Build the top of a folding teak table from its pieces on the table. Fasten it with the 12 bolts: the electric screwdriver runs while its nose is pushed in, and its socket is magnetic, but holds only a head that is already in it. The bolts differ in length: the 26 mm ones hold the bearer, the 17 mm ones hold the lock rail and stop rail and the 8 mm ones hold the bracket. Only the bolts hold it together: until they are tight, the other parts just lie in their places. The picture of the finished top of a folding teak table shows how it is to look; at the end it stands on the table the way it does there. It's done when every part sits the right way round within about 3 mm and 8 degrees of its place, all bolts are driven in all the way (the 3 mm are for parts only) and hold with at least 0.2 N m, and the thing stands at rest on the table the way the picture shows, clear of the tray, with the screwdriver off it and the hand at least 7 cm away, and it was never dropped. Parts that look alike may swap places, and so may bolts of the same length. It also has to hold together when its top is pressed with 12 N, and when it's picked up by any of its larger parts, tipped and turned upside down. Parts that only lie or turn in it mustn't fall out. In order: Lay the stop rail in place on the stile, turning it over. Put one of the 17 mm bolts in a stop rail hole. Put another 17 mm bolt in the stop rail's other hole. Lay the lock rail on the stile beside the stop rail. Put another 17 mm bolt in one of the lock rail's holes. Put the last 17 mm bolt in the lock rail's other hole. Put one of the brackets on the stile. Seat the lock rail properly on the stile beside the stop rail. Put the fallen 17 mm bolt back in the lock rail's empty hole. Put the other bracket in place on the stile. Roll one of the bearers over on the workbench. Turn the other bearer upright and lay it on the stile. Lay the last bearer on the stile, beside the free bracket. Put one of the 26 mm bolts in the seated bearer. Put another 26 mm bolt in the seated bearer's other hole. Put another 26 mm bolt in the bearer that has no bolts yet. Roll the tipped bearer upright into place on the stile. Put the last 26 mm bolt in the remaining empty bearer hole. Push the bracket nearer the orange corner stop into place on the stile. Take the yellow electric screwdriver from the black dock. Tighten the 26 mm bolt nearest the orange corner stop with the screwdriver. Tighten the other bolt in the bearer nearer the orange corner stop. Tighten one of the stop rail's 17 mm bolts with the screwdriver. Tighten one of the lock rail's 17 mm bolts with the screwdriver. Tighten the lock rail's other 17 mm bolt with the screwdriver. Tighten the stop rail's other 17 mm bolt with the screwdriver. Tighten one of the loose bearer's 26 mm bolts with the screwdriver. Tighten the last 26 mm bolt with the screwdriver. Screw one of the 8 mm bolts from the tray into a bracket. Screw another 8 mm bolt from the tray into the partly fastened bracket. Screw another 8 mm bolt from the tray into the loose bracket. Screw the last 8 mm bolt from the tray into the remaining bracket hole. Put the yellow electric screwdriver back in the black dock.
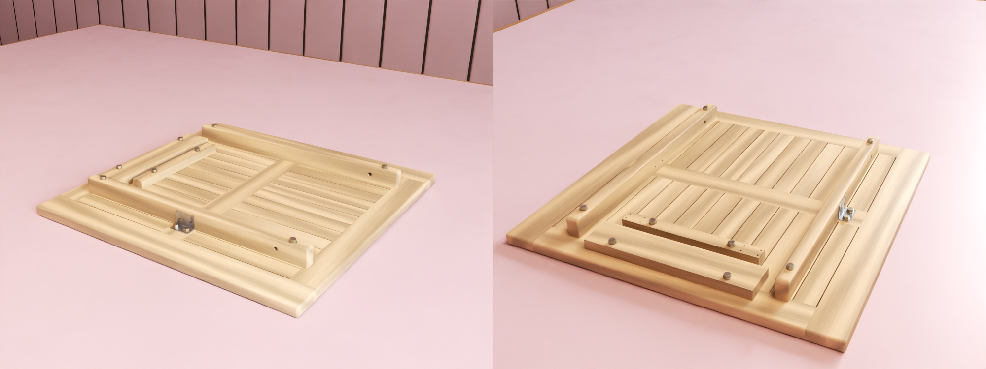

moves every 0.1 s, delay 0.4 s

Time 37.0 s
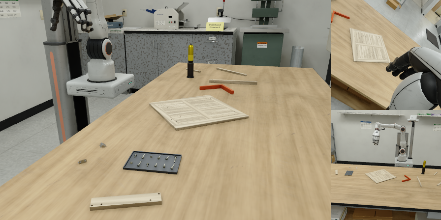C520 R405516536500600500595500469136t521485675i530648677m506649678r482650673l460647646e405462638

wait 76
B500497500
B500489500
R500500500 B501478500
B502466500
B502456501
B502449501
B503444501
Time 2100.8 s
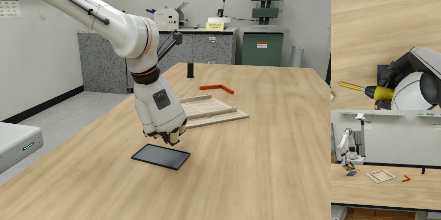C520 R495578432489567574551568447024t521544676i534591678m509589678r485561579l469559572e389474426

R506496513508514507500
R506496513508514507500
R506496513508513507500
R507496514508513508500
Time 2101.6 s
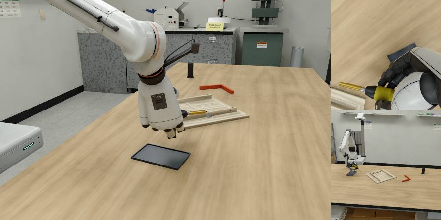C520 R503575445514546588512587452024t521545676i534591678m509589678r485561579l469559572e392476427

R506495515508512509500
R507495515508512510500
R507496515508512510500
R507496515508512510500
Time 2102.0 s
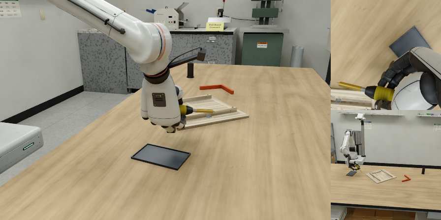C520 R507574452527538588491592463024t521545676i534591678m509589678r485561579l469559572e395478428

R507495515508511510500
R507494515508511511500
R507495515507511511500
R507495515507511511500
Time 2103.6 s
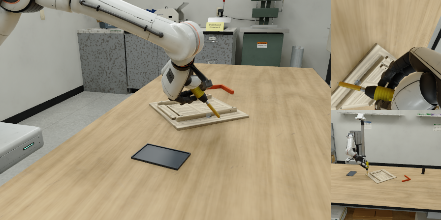C520 R524567479560537571426560530024t521545676i534591678m509589678r485561579l469559572e410490434

R509493515506507515500
R510493515506507515500
R511493515506506514500
R510494514506505513500
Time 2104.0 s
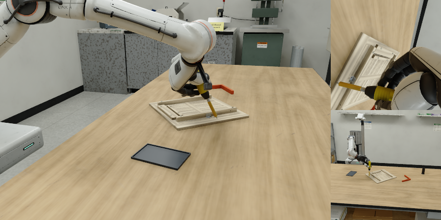C520 R529565486559545567420540545024t521545676i534591678m509589678r485561579l469559572e416497435

R508494512505505512500
R506494509504504509500
R504495506503503505500
R502497503502501502500
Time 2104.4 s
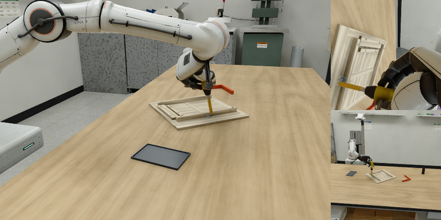C520 R533563493554553565418516555024t521545676i534590678m509589678r485561579l469559572e424509437

hold
hold
hold
hold
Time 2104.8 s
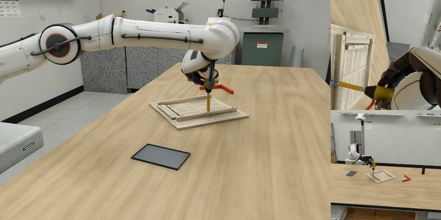C520 R536562497549558565420501560024t521545676i534590678m509589678r485561579l469559572e429522438

R498499499500501500500
hold
hold
R499497499
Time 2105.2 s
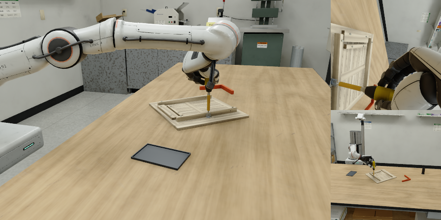C520 R537562498549558565420500560024t521545676i534590678m509589678r485561579l469559572e430524438

hold
hold
hold
hold
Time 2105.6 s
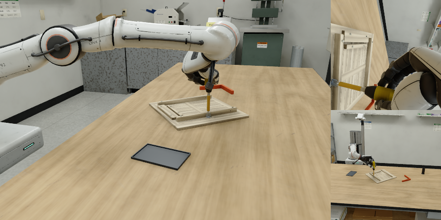C520 R537562498549558565421500561024t521545676i534590678m509589678r485561579l469559572e429522438

hold
hold
hold
hold
hold
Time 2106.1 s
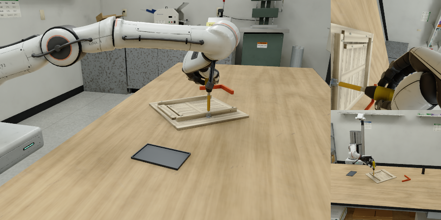C520 R537562498549558565421500561024t521545676i534590678m509589678r485561579l469559572e430523438

Rt504534488
hold
hold
hold
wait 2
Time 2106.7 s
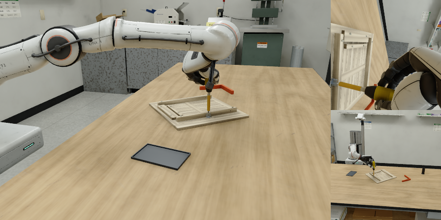C520 R537562498549558565421500561024t521544676i534590678m509589678r485561579l469559572e430523438

Rt503534487
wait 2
R498499498
R499502496500499501500
R500505495
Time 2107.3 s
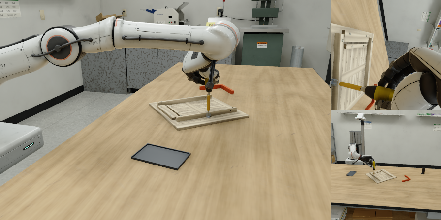C520 R537562498549558565421500561024t522544676i534590678m509588678r485561579l469559572e430523438

R500507497
R498504500500500500500
R498502501
R498501501
hold
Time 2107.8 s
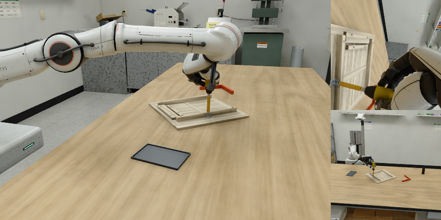C520 R537564497548559565420499560024t522544676i534590678m509588678r485561579l469559572e431527438

hold
hold
hold
hold
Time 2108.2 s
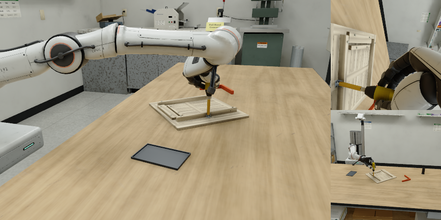C520 R537566497548559565420499560024t522544676i534590678m509588678r485561579l469559572e431527438

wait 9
R498499499
R497499499
R497499499
R498500499
Rt504535487
R499500499
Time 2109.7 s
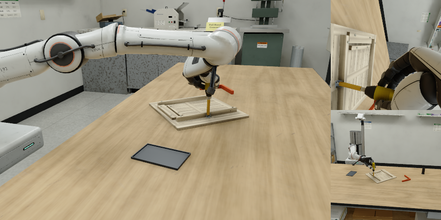C520 R537566497548559565420499560024t522544676i534590678m509588678r485561579l469559572e431527438

hold
R498500499
hold
hold
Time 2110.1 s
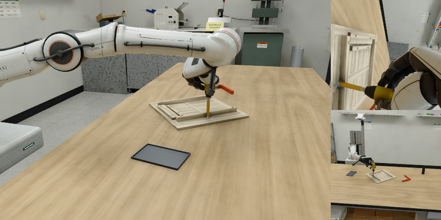C520 R537567497548559565420499560024t522544676i534590678m509588678r485561579l469559572e431526438

hold
hold
hold
hold
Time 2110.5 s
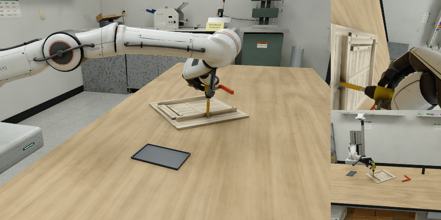C520 R537568497548559565420499560024t522544676i534590678m509588678r485561579l469559572e431526438

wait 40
R499500499
R499503499
R498505499
R498506499
hold
hold
R499504499
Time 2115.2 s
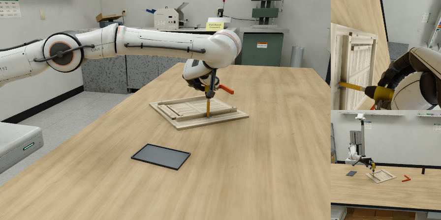C520 R537568497548559565420499560024t521544676i534590678m509588678r485561579l469559572e431526438

R499505499
hold
hold
R499505499
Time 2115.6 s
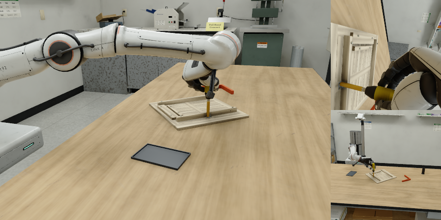C520 R537569497548559565420499560024t521544676i534590678m509588678r485561579l469559572e431526438

hold
hold
hold
hold
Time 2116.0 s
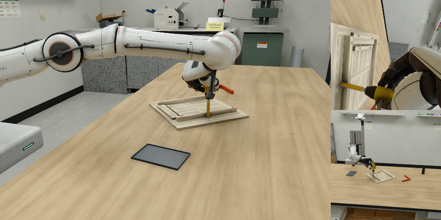C520 R537569497548559565420499560024t521544676i534590678m509588678r485561579l469559572e431526438

hold
Rt505535487
hold
hold
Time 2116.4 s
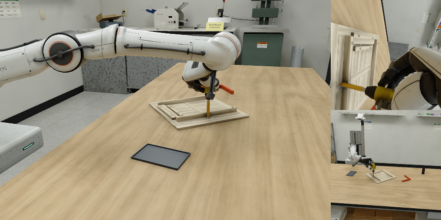C520 R537569497548558565420499560024t521544676i534590678m509588678r485561579l469559572e431526438

hold
R498504500
hold
R499505499
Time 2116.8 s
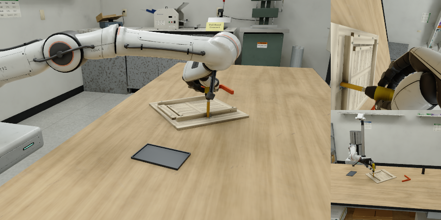C520 R537569497548559565420499560024t521544676i534590678m509588678r485561579l469559572e431526438

Rt506535487
hold
hold
hold
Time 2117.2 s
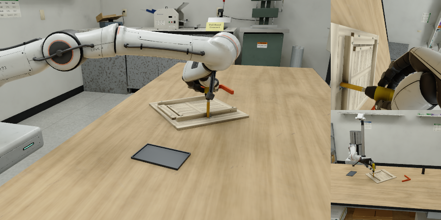C520 R537570497548558565420499560024t521544676i534590678m509588678r485561579l469559572e431525438

R499505499m499484493
R500505499t509537486i497486496
Ri497484495
hold
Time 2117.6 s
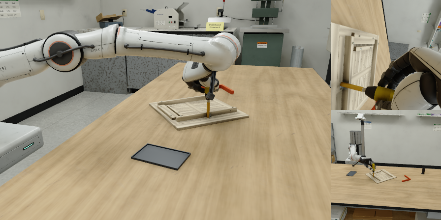C520 R536570497548559565420499560024t519543677i534589677m509587677r485561579l469559572e431526438

hold
hold
hold
hold
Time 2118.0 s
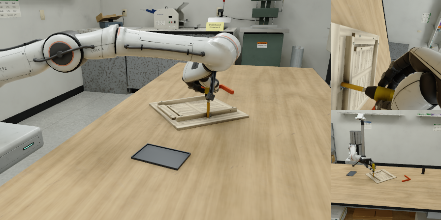C520 R537570497548559565420499560024t520544676i533590677m508588678r485561579l469559572e431526438

hold
hold
hold
hold
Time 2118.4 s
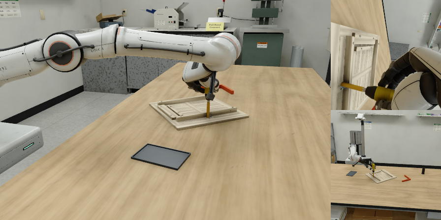C520 R537570497548559565420499560024t520544676i533590677m508588678r485561579l469559572e431526438

hold
Rt508536486
hold
hold
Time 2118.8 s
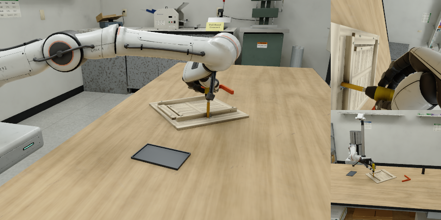C520 R537570497548559565420499560024t520544676i533590677m508588678r485561579l469559572e431526438

hold
hold
Rt507529490i498486496m500488495l500501500
R499502500t507524492i499489497m500490496
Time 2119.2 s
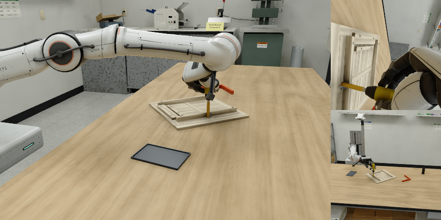C520 R537570497548559565420499560024t520544676i533590677m508588678r485561579l469559572e431526438

R498501497502500500500t506520494i499491498m500492497
R498503492507500500500t506518495i499492498m500493497l501500500
R497506486511500499500t505516496
R496508483513500499500t505514496i499493498m500494497
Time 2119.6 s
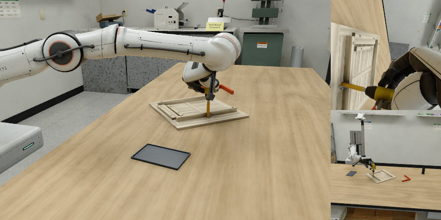C520 R537570497548559565420499560024t520544676i533590677m508588678r485561579l468559572e431526438

R496508482515500499500t505514497i499493499m500494498
R497509483515500499500t505513497i499494499m500495498
R497509485513500499500
R497508487511500499500t505512497
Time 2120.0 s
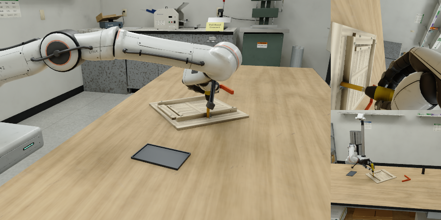C520 R536570493549550572420493559025t521543676i533591678m508588678r485562579l468560572e430525435

R497506491508500500500
R498503497
R498498500t504512497
R498495499
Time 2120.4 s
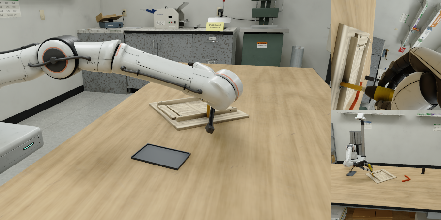C520 R535571487550532580420483557025t521543677i533591678m508589678r485562579l468560572e431529429

R498491501498500501500m500496498
R498485504495500501500t502511497
R499481508492500501500
R500482510489500501500
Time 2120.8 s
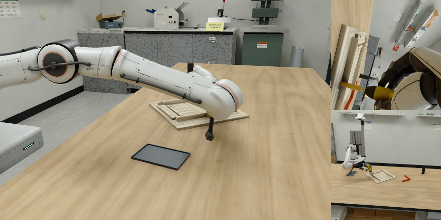C520 R535571485550528582420480556026t522543677i533591678m508588678r485562579l468560572e431531427

R500486509491500501500i499494498
R499492503t500511497
hold
hold
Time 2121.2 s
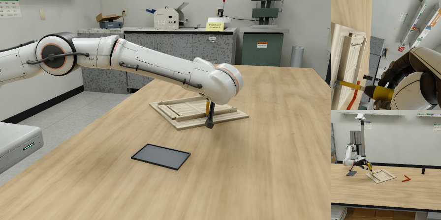C520 R536566488550536579420484558026t524543677i534591678m508588678r485562579l468560572e430526429

hold
Rt499511497
hold
hold
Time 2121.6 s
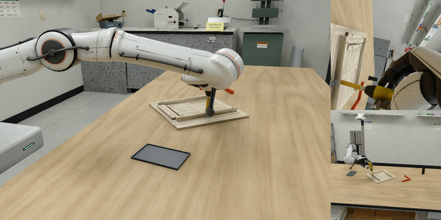C520 R536564489550542576420487559026t524543676i534592678m508588678r485562579l468560572e430524431

hold
hold
Rt499511497
hold
Rt498511497
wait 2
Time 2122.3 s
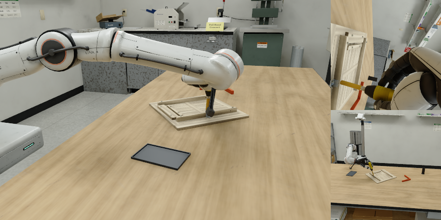C520 R536564489550541576420487559026t523543676i534592678m508588678r485562579l468560572e430524431

hold
hold
hold
hold
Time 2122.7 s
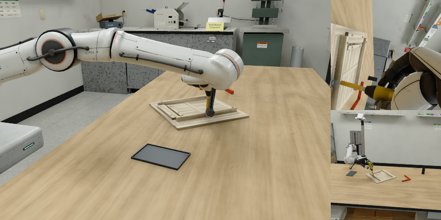C520 R536564489550541576420487559026t522543676i534591678m508588678r485562579l468560572e430524431

hold
hold
hold
hold
Rt498511498
hold
Rt498511497m501496498
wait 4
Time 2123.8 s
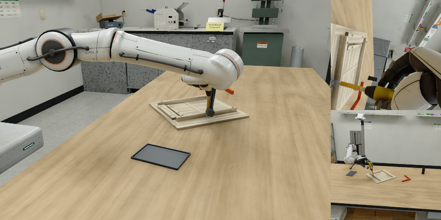C520 R536564489550541576420487559026t521543677i534591678m508588678r485562579l468560572e430524431

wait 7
Ri500495499
Rt500511497
hold
Rm499496499
hold
hold
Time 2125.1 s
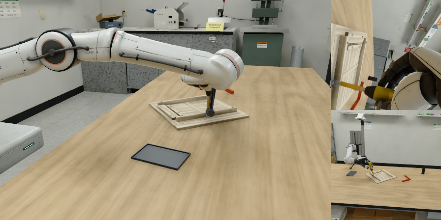C520 R536564489550541576420487559026t521543677i534591678m509588678r485562579l468560572e430524431

hold
hold
hold
hold
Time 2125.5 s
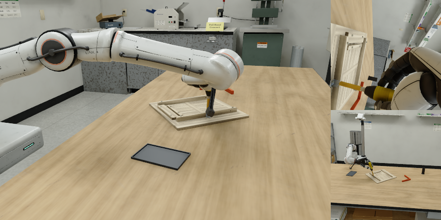C520 R536564489550541576420487559026t522543677i534591678m509588678r485562579l468560572e430524431

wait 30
Ri498495499
hold
hold
hold
hold
hold
hold
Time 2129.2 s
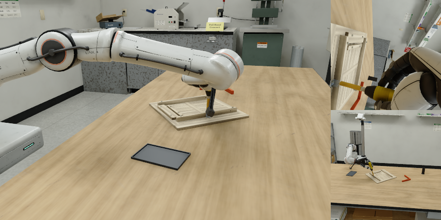C520 R536564489550541576420487559026t522543677i534591678m508588678r485562579l468560572e430524431

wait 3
Rt499511497
hold
hold
R498489499t500510498i500494499m500495498
R498475499
R498474499
R499487499
R499497500
hold
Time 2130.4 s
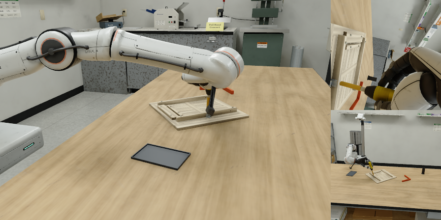C520 R536561489550541576420487559026t522542677i534591678m509588678r485562579l468560572e430523431

hold
hold
B500501500
B500506500
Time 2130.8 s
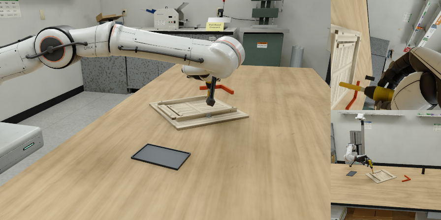C520 R536557489549542576420487559026t522542677i534591678m509588678r485562579l468560572e429522431

B500514500
B500523500
B500532500
B500539500
B500545500
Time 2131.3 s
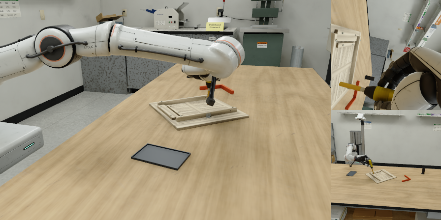C520 R536556490550541576420487559026t522542677i534591678m509588678r485562579l468560572e429522432

B500552500
B500558500
B500563500
B500565500
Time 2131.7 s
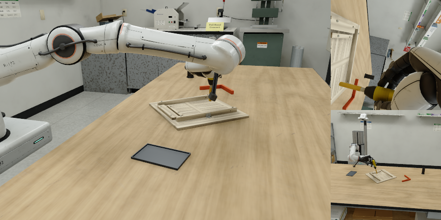C520 R539556500550541576420487559026t522542677i534590678m509588678r485562579l468560572e433522444

B500568500
B500568500
B500569500
B500569500
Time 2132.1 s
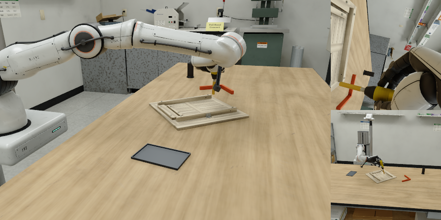C520 R547557526550541576420487559026t522542677i534591678m509588678r485562579l468560572e441522468

B500567500
B500565500
B500560500
B500555499
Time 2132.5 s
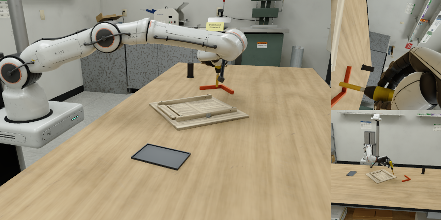C520 R555557551550541576420487559026t522542677i534591678m509588678r485562579l468560572e450522497

B500550499
B500544500
B500536501
B500529500
